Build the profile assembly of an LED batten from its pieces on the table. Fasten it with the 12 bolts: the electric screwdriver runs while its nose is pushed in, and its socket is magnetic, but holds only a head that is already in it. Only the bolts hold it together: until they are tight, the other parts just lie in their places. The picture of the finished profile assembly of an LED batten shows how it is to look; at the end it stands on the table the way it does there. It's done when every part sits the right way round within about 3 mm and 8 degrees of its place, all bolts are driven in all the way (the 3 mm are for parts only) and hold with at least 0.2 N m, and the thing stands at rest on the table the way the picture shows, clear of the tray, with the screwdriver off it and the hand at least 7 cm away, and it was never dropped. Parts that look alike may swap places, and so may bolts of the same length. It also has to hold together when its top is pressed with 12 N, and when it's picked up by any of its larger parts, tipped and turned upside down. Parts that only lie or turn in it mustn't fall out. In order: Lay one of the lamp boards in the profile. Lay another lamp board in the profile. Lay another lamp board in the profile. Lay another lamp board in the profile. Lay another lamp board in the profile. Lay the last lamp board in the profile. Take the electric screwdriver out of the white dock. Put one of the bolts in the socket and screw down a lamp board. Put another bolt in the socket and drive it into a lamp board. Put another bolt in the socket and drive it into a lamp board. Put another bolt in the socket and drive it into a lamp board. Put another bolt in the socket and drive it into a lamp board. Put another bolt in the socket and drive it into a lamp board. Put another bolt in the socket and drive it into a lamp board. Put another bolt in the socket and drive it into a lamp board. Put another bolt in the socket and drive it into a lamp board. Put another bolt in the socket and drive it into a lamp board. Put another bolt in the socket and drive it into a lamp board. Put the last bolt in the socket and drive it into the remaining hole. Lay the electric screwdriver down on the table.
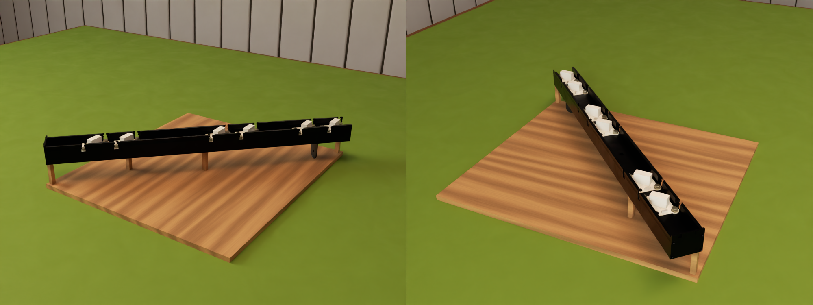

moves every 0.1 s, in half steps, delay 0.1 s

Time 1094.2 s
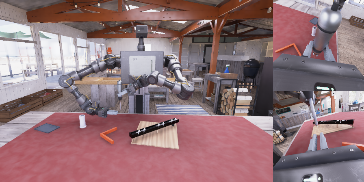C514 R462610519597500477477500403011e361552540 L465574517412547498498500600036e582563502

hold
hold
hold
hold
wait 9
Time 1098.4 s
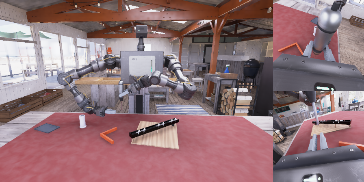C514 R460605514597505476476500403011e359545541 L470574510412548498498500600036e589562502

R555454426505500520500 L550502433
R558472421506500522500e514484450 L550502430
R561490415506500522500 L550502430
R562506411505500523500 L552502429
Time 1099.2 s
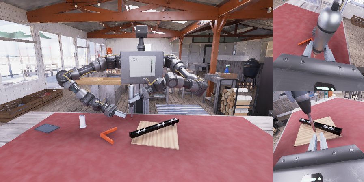C514 R483603480592533478477500403011e371545516 L490576483412547498498500600036e608556504

R561522412503500521500 L549502434
R559522419505500520500e572494421 L545502440
R559524428503500519500 L539502448
R554530449504502513500 L527506462
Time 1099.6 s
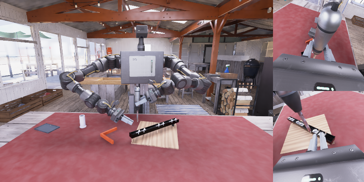C514 R495608464587546480477500403011e385545501 L499576470412547498498500600036e612553505

R544530468501502507500 L518514475
R532526487 L509518489
R522518494 L501516499
R511510498 L499508501
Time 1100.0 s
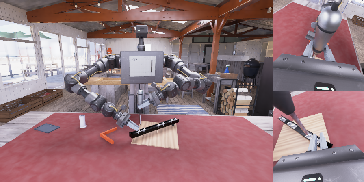C514 R503613459585549480477500403011e393548496 L501580467412547498498500600036e612553505

hold
hold
R500500503
hold
L501498501
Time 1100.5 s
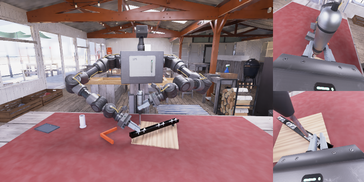C514 R503614459585549479477500403011e394549496 L501580467412547498497500600036e612553505

hold
hold
hold
hold
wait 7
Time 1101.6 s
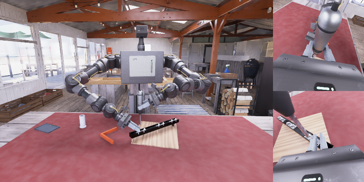C514 R503614459585549479477500403011e393549496 L501580467412547498497500600036e612554505

hold
hold
hold
hold
hold
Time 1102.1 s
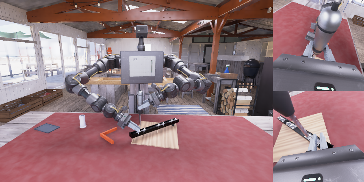C514 R503614459585549479477500403011e393549496 L501580467412547498497500600036e612554505

hold
hold
hold
hold
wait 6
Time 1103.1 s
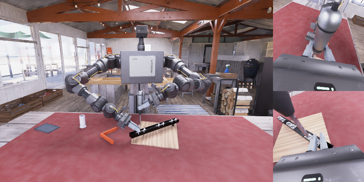C514 R503614459585549479477500403011e393549496 L501580467412547498497500600036e612554505

hold
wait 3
R500504503
R501508504
R500512503
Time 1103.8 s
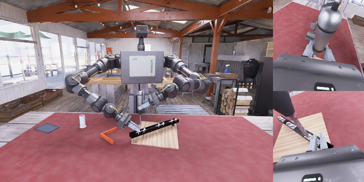C514 R503614459585549479477500403011e394550496 L501580467412547498497500600036e612554505

R501510501
R500510500
R499512501
hold
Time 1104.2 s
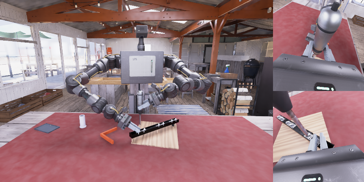C514 R503616459585548479477500403011e394551496 L501580467412547498498500600036e612553505

hold
hold
hold
R499510501
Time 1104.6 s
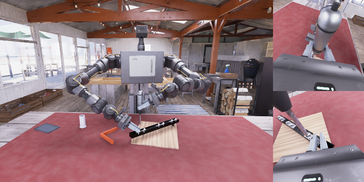C514 R503616460586547479477500403011e394551496 L501580467412547498497500600036e612554505

hold
Re496522514
R499512501
hold
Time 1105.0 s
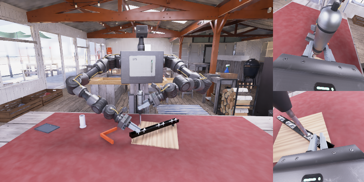C514 R504616459586547479476500403011e393553498 L501580467412547498498500600036e612553505

hold
hold
hold
hold
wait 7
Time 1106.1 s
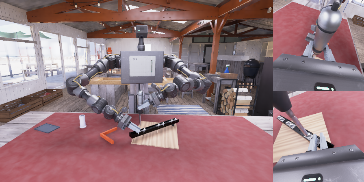C514 R504616459586547479476500403011e393554498 L501580467412547498497500600036e612553505

hold
hold
hold
hold
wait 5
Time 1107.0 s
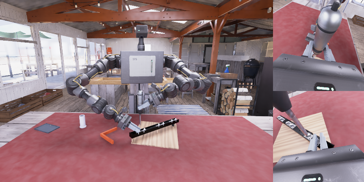C514 R504616459586547479476500403011e393554498 L501580467412547498497500600036e612553505

hold
L500502500
L499508501497500500500
L496516504494500497500
L494524508490500495500
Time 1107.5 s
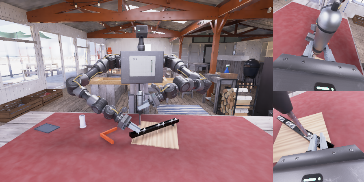C514 R504616459586547479476500403011e393554498 L501582468412548497497502600036e612554506

L494530511489500494500
R497510503 L495532510492500494500
L497526508493500495500
hold
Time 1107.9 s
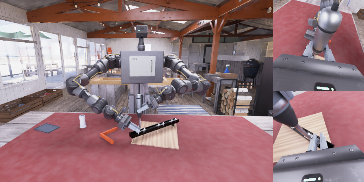C514 R503616460586547479476500403011e393554498 L500588469414551494498508600036e612557507

L500502500
hold
hold
L500500500
hold
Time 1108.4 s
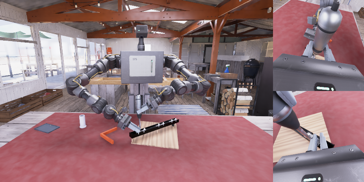C514 R503616460586547479476500403011e393553498 L500589470415551493498509600036e612557507

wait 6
L499502499
L499506499
L499506501
L500502503
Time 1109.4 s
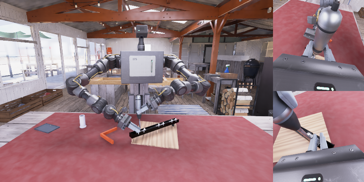C514 R503616460586547479476500403011e393553498 L499590470415551493498509600036e611558507

L498498504
L498498504
L497500503
hold
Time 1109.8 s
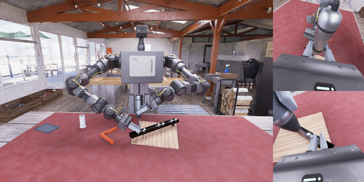C514 R503616460586547479476500403011e393553498 L499590470415552493497510599036e611558507

L497502503
L499500501
L500500500
L503500494506500503500
L508498488508500506500
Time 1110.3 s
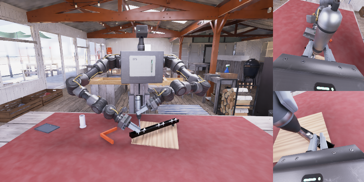C514 R503616460586547479476500403011e393553498 L499590470415551493498509600036e611558507

L509498486508500506500
R499512501 L506500492
hold
L500500500
